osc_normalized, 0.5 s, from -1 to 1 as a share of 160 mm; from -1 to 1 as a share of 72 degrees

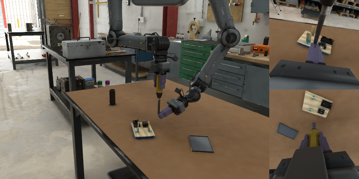R 237 82 245, 0 0 -100, -54 -84 0, 32. L 226 93 80, 63 -66 -40, -72 -69 -1, 1. Base. Camera 1417 395 594, -89 -34 -29, -36 93 1

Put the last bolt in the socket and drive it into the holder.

[0.005, 0.001, -0.007, -0.006, -0.005, -0.337, 1.00, 0.000, 0.000, 0.000, 0.000, 0.000, 0.000, 1.00, 0.000, 0.000, 0.000]
